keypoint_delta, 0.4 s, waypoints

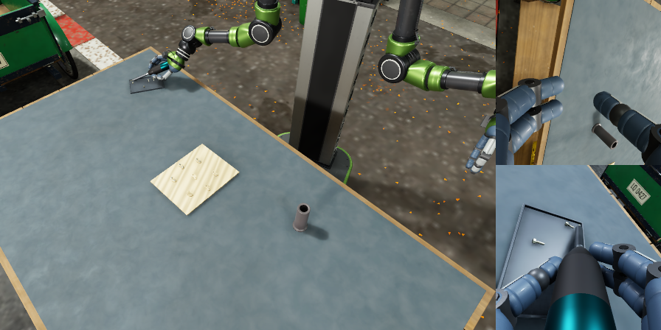R -418 936 1285, -90 43 0, -24 -50 83, 21, tips 0 -20 146, 12 18 146, -12 19 146. L 611 734 584, -31 84 -45, -50 -55 -67, 26, tips 0 22 146, 12 -21 147, -12 -21 147. Base. Camera 992, 0 78 63, 100 0 0

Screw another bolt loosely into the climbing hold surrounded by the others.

R496498503492481506511522490t500521492i500482492m500481491 L500500500498498497502503503t500500500i500501500m500500500 B500500500
